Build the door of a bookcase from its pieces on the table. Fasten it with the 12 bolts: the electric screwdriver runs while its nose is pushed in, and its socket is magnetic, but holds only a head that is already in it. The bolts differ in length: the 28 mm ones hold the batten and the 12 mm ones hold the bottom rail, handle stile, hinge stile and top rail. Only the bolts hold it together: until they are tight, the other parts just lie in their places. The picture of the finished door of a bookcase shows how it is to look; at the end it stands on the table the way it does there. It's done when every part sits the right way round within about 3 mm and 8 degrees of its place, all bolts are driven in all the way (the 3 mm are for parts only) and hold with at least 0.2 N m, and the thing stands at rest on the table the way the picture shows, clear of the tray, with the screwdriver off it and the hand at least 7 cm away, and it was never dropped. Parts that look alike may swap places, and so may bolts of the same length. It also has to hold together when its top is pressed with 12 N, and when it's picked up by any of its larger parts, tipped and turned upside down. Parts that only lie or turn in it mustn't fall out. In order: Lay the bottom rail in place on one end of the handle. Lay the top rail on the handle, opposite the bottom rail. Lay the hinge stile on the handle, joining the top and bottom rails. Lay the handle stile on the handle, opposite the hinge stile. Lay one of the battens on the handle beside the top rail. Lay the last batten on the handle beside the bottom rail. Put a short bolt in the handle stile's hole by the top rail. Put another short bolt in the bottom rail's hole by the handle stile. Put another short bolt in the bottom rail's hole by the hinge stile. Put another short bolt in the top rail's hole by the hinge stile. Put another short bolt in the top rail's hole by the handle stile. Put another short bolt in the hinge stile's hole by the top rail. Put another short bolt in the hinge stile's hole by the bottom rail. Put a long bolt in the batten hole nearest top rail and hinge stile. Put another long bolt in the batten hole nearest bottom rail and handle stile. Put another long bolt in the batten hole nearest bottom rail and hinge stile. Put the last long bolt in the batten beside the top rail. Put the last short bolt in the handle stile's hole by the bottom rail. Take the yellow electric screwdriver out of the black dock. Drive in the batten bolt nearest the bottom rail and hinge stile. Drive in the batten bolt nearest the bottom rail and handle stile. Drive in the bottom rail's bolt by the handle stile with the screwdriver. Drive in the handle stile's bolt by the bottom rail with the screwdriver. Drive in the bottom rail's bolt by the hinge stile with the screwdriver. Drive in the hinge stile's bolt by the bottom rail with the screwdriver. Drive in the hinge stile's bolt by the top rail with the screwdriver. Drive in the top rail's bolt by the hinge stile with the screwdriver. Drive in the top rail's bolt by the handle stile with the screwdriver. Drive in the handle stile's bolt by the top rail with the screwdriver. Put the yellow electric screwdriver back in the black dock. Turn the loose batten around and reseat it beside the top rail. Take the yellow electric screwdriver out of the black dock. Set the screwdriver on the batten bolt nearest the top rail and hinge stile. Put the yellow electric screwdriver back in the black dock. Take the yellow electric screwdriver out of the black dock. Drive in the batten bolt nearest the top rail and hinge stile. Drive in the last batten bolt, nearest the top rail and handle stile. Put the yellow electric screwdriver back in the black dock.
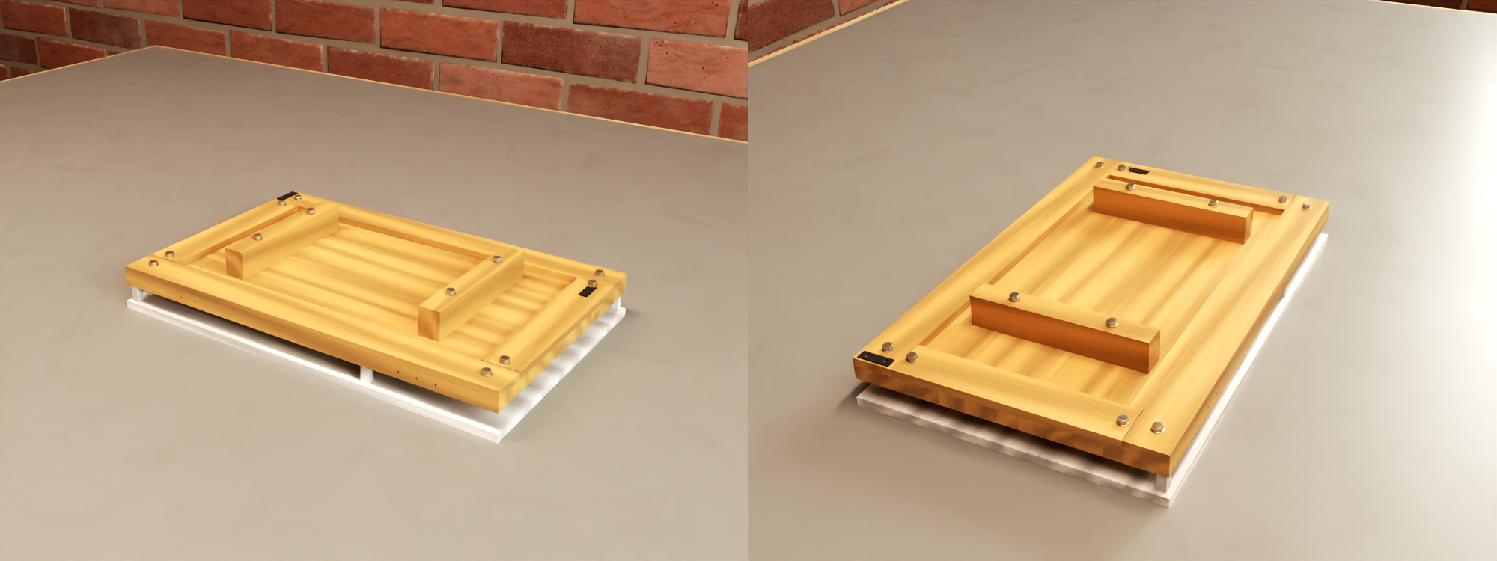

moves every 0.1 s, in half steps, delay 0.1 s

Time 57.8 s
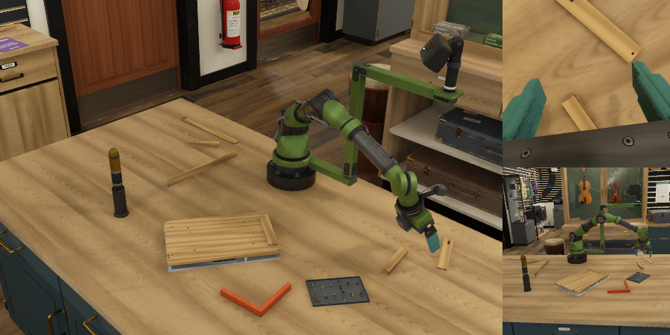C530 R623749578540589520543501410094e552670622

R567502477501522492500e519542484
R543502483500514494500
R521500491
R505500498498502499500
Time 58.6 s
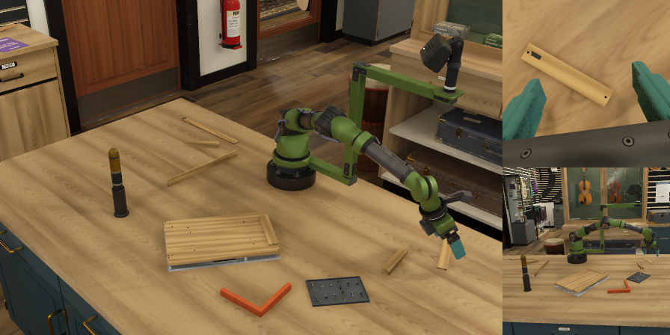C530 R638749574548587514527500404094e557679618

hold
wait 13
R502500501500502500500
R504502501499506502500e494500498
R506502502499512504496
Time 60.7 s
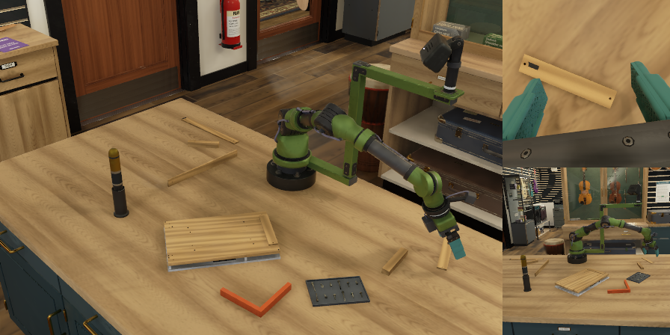C530 R640751575544590505511500401086e557678619

R515508510499534513500e523492513
R515508510501534513500e522498509
R517508511501534513500e520510504
R517510511503534514500e516524493
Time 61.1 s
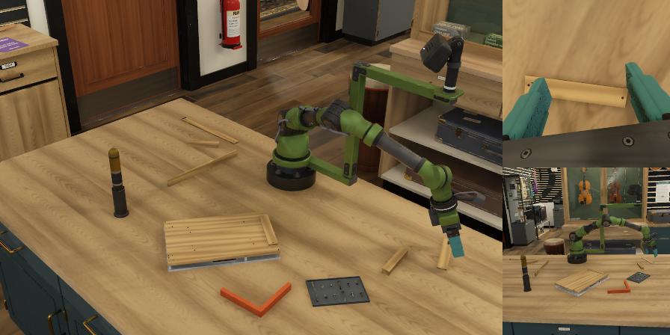C530 R644752577535594495486500401081e562676622

R515514510504532512500e512534487
R512518507503528510503e510538487
R509522506501520507500e507538488
R506526502500512504500
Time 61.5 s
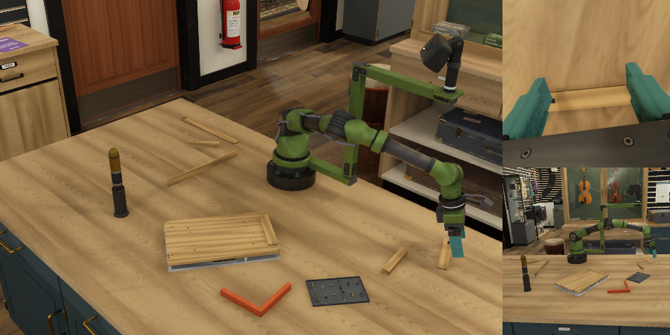C530 R647756579525596490464500407081e564682620

R502526501e503522493
R502520501500502500495
R500510500
hold
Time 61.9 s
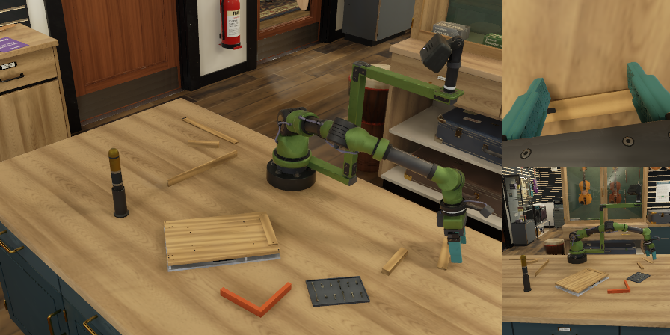C530 R647760579524597490461500408084e565687618

R500500500500500500505
hold
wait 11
R500504500
R499508502
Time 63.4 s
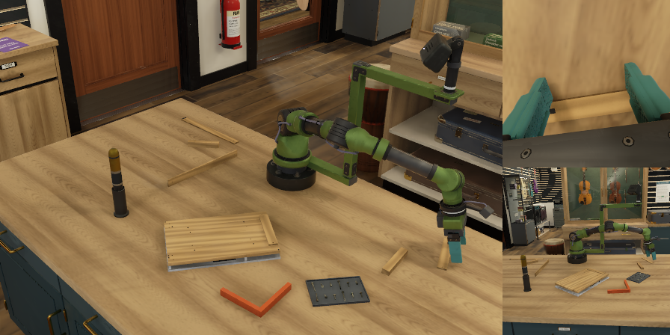C530 R647760579524597490461500408079e565688618

R497512501
R496514500e494514493
R492512503
R489508506e484506491
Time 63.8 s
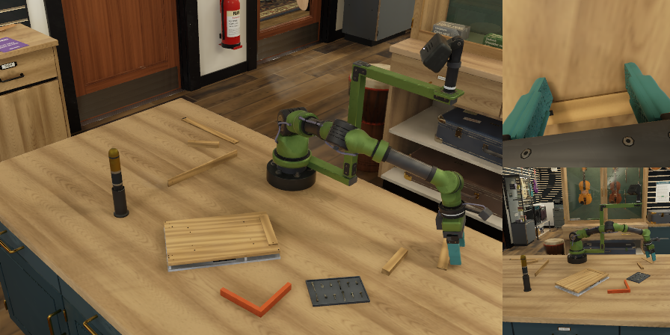C530 R647763579524597490460500408079e565689617

R487502506
R482500508
R479500509
R477500510
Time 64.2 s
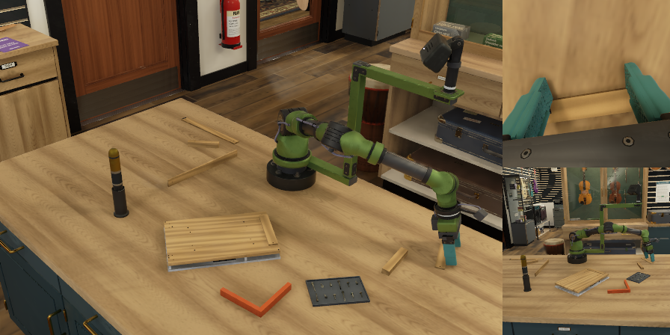C530 R644764581524597489461500408079e561689616

R479502509
R484500507
R491500505
hold
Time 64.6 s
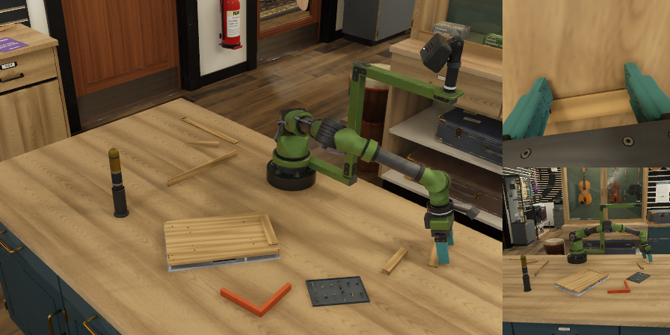C530 R640764583524597489461500408079e556686616

hold
hold
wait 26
R503496499
R505494498
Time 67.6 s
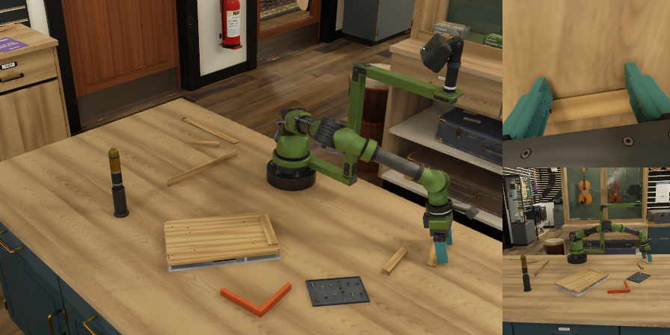C530 R639764583524597490461500408079e556686616

R505492498
R501492498
R500490500
R500486500500500500503
